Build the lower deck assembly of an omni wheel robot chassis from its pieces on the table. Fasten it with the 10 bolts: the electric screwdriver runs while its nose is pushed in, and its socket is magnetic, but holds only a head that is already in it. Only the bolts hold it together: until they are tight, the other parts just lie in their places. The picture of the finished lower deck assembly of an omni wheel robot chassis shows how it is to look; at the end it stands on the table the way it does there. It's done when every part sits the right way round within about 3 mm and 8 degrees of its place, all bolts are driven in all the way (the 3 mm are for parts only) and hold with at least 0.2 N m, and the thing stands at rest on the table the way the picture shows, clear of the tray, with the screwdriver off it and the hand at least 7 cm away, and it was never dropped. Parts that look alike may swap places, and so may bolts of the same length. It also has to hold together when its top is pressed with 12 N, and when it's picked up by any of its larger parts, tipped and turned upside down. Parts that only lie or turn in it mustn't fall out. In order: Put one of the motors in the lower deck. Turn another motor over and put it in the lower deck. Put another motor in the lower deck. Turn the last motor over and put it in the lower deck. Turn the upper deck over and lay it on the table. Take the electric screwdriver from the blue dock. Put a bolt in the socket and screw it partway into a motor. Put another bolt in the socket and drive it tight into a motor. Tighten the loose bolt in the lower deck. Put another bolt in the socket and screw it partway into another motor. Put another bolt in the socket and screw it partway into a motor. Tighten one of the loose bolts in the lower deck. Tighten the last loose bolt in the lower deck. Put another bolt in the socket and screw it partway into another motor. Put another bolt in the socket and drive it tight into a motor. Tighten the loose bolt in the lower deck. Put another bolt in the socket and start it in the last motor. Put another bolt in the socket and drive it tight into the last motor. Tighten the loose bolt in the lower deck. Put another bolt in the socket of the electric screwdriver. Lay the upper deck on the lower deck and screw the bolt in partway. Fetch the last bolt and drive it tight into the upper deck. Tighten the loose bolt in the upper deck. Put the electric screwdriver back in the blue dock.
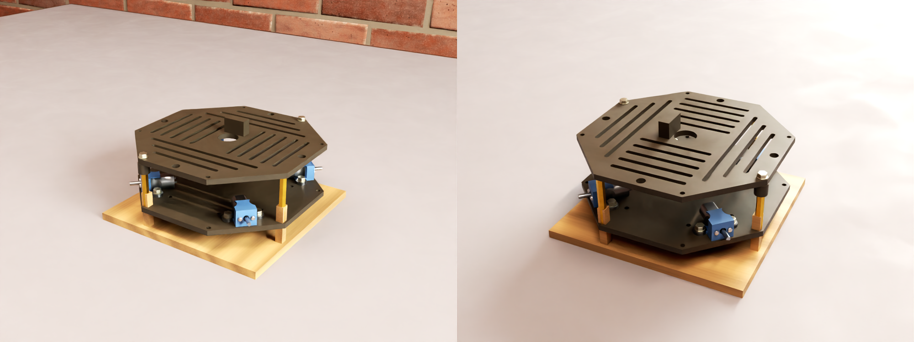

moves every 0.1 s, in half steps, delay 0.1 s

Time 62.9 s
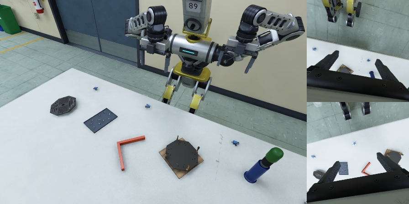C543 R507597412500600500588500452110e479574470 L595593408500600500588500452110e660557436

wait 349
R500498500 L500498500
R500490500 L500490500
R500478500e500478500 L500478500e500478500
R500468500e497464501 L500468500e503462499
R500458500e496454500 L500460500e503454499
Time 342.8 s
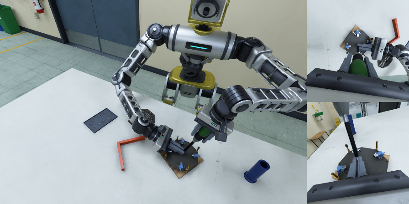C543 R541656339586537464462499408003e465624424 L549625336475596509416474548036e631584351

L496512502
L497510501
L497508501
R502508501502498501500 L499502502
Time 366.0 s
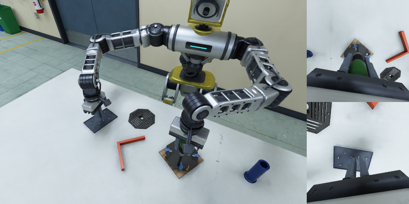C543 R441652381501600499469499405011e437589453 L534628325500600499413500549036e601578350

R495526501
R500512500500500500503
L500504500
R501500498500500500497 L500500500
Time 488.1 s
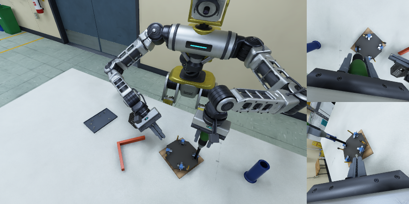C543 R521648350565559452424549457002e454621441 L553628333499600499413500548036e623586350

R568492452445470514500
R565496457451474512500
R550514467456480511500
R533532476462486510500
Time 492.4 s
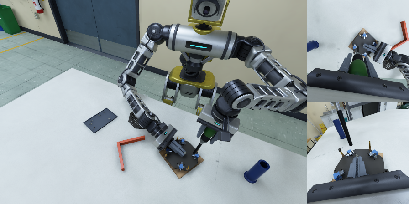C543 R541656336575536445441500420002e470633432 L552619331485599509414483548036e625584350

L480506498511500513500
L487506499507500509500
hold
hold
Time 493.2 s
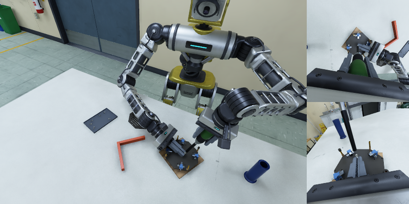C543 R541656336575537445441500420002e470632432 L549620331478597514415474547036e625586350

hold
hold
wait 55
L497504501
L496512502
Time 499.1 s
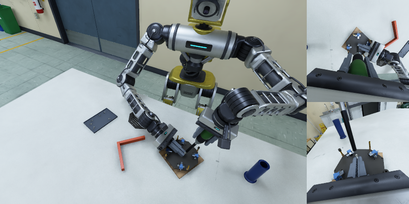C543 R541656336575537445441500420002e470631432 L549620331478597514415474547036e625586350

L496514502
L497510501
L497506501
L497506501
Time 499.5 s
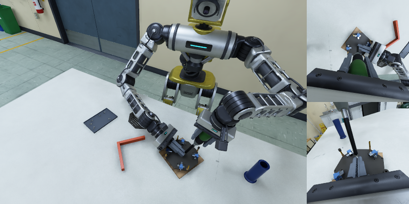C543 R541656336575537445441500420002e470631432 L548623331478597514415474547036e624588350

L499506502
L499506502
L496508502
L496510502
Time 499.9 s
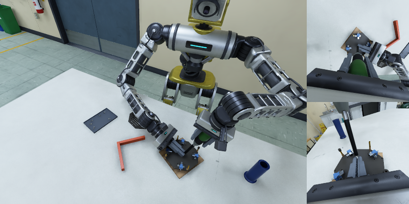C543 R541656336575537445441500420002e470631432 L548623331478597514415474547036e624588350

L496512502
L496514502
L496514502
L496512502
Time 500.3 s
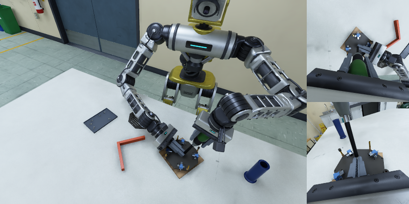C543 R541656336575537445441500420002e470631432 L547625332479597514415474547036e624589350

hold
hold
L499506502
L500500500
L500500500
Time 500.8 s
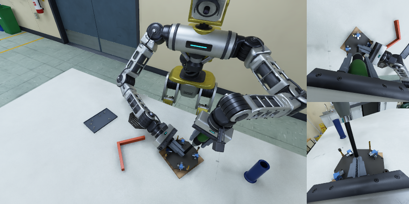C543 R541656336575537445441500420002e470631432 L547625332479597514415474547036e624589350

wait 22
L500500500
L501494498
L501492498
L501492498
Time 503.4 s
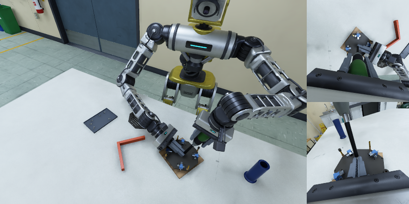C543 R541656336575537445441500420002e470631432 L547624332479597514415474547036e624588350

hold
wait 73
L500500500
L499502502
L499504502
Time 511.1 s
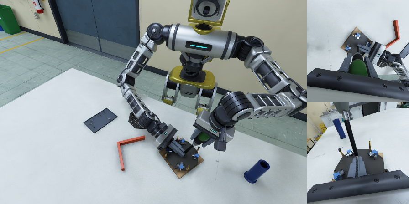C543 R541656336575537445441500420002e470631432 L547623331478597514415474547036e624588350

L499506502
L497506501
L497508501
L497510501
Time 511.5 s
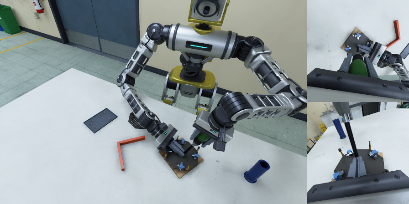C543 R541656336575537445441500420002e470631432 L547624332479597514415475547036e624588350

L499512502
L499512502
L500512500
L498512499
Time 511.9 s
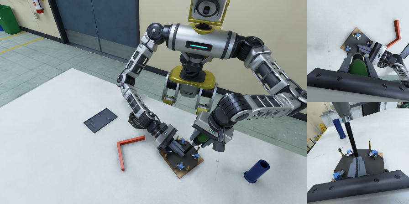C543 R541656336575537445441500420002e470631432 L547625332478597514415474547036e624589351

L498512499500500500500
L500506500
L500500500
L500500500
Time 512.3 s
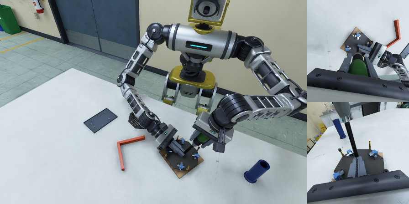C543 R541656336575537445441500420002e470631432 L547625332478596514416474547036e624589351

hold
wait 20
L501502498
L502494497
L502492497
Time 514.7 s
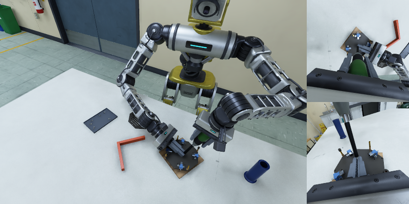C543 R541656336575537445441500420002e470631432 L548624332478597514416474547036e624589350

hold
hold
L500498500
hold
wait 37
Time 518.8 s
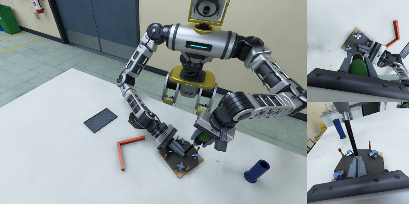C543 R541656336575537445441500420002e470631432 L548623331478597514415474547036e624588350

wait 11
L499498502499500497500
L495496504496500495500
L490494505493500491500
L489494507493500491500
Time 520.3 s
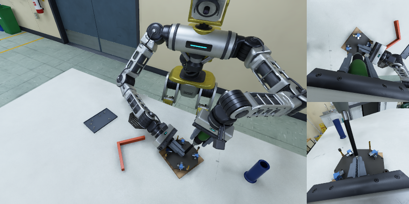C543 R541656336575537445441500420002e470631432 L547623332482598511415479547036e622587350

L489496507493500491500
L490496508495500490500
L491496507493500491500
L493496503496500495500
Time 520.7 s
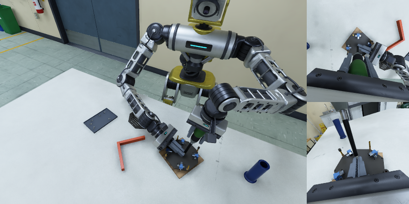C543 R541656336575537445441500420002e470631432 L545622334488599507413486548036e619585350

L497498501499500497500
L500498500
hold
hold
hold
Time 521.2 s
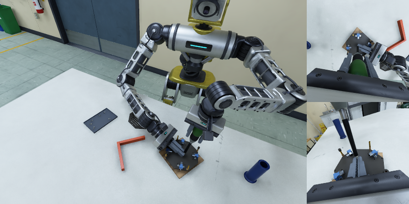C543 R541656336575537445441500420002e470631432 L544622334490599506413488548036e617584349

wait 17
L500500500
L500502500
L501504498
L501506498
L498506499
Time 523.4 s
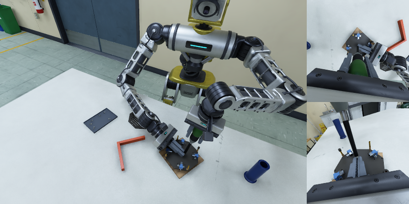C543 R541656336575537445441500420002e470631432 L544623334490599506413488548036e617585349

L498506499
L500508500
L500510500
L500512500
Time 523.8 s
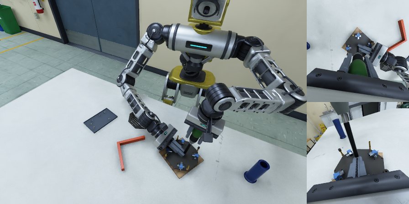C543 R541656336575537445441500420002e470631432 L544624334490599506413488548036e617585349

L500512500
L500512500
hold
hold
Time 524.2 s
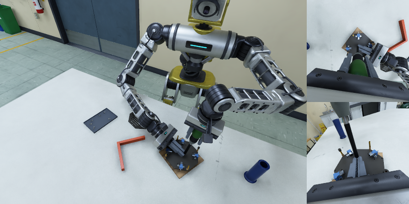C543 R541656336575537445440500420003e470631432 L544625334490599506413488548036e618586350

L499502502
L497496501
R500506500502500501490
hold
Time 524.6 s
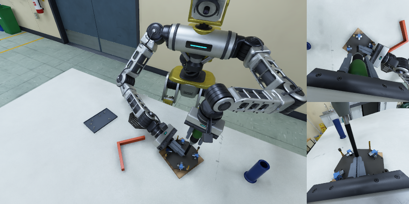C543 R541656336575537445440500420000e469631432 L544624333491599505413489548036e617585349

R500500500500500500500 L500498500500500500500
hold
hold
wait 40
R500500500500500500514
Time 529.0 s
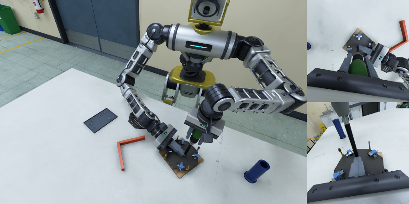C543 R541656336575537445440500420000e469631432 L544624333491599505413489548036e617585349

R500500500500500500513
hold
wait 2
L500496500
L501492498
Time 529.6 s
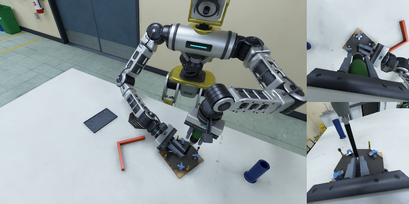C543 R541656336575537445440500420013e469631432 L544624333491599506413489548036e617585349

L503482499
L503470502498500499500
L516470508496500495500
L535482516493500491500
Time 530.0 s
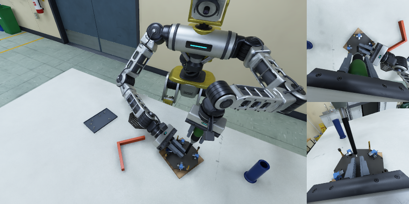C543 R541656336575537445440500420013e469631432 L545620334492600505413490548036e618583349

R502496501 L543500519493500491500
R500488500 L536514517493500491500
R498488499 L522522513495500492500
R500494500 L509526508
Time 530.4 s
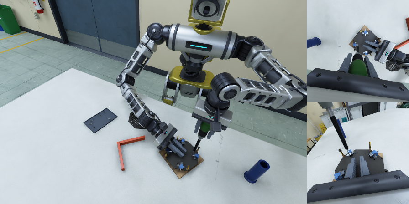C543 R541655336575537445440500420013e469631432 L553620337497600500413498548036e623583350

L501520503
L500508500
L500500500
hold
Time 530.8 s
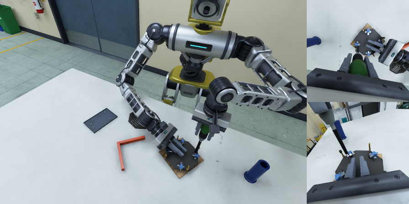C543 R541654336575537445440500420013e469631432 L554625338499600499413500549036e624585350

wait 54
L502500501
L504502500
L504504500
L502504501
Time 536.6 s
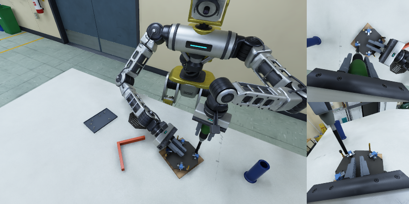C543 R541654336575537445440500420013e469631432 L554625338499600499413500548036e625585350

L499504502
L498502499
L498502499
L498504499
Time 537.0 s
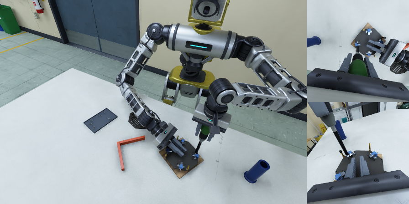C543 R541654336575537445440500420013e469631432 L554626338499600499413500549036e625585350

L499506502
L499506502500500500500
L500506500
L498508499
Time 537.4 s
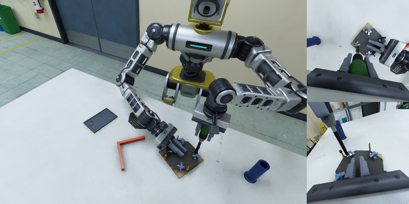C543 R541654336575537445440500420013e469631432 L554626338499600499413500549036e625585350

hold
L500508500
L500510500
hold
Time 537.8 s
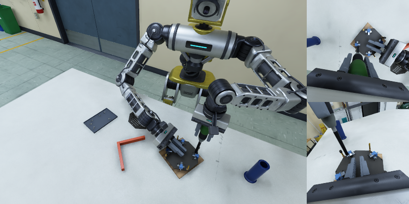C543 R541654337575537445440500420013e469631432 L554626338499600499413500549036e624585350

L501508498
hold
hold
hold
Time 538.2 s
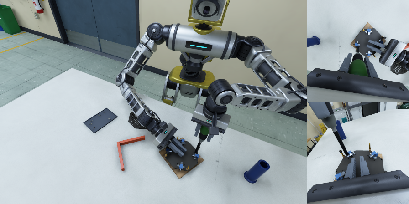C543 R541654337575537445440500420013e469631432 L554626338499600499413500549036e624586350

L501506498
L501498498
L501492498
L500490500
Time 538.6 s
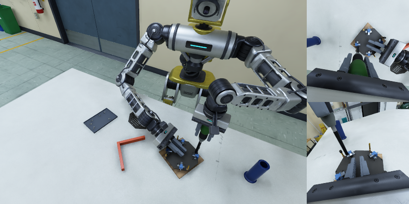C543 R541654336575537445440500420013e469631432 L554626338499600499413500549036e624585350

L500484500
hold
hold
hold
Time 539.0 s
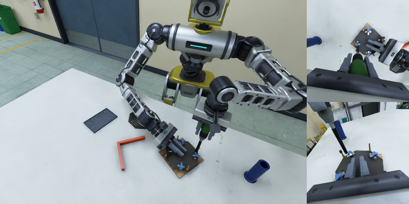C543 R541654336575537445440500420013e469631432 L554624338499600499413500549036e624584350

hold
hold
hold
hold
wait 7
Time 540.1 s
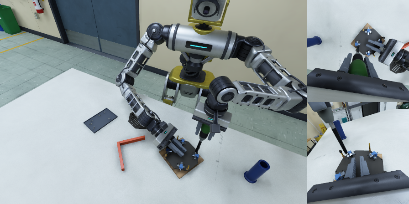C543 R541654336575537445440500420013e469631432 L554624338499600499413500549036e624584350

hold
hold
hold
hold
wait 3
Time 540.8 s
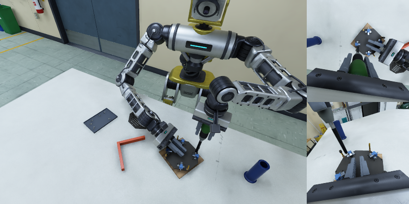C543 R541654336575537445440500420013e469631432 L554624338499600499413500549036e624584350

hold
hold
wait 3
L500504500
L503508499
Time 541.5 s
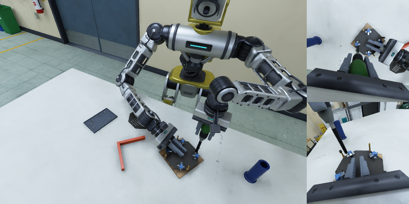C543 R541654336575537445440500420013e469631432 L554624338499600499413500549036e624584350

L503508499
L500506500
hold
hold
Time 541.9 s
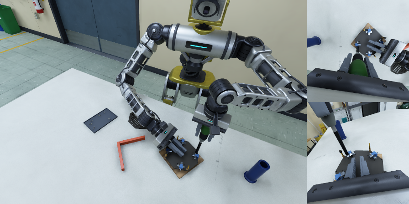C543 R541654336575537445440500420013e469631432 L554626338499600499413500549036e625585350

L497498501
hold
L500500500
L500502500
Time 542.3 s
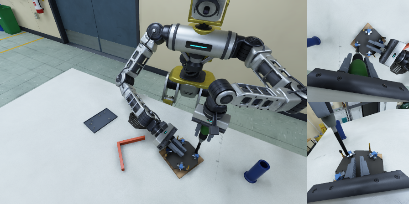C543 R541654336575537445440500420013e469631432 L554626338499600499413500549036e624585350

hold
L500500500
L500500500
L499502502
L497502501
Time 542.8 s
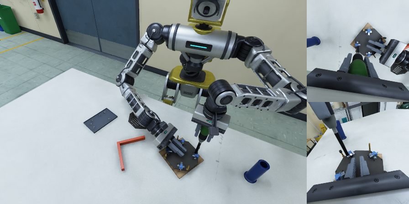C543 R541654336575537445440500420013e469631432 L554627338499600499413500549036e624586350

L498502499
hold
L500500500
hold
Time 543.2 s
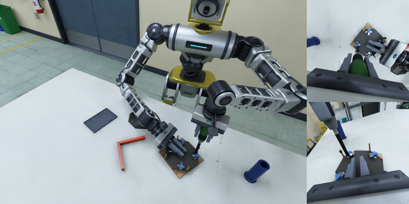C543 R541654336575537445440500420013e469631432 L554627338499600499413500549036e624586350

hold
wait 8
R495490504
R489478507 L500502500
R477466514508502502500 L500504500
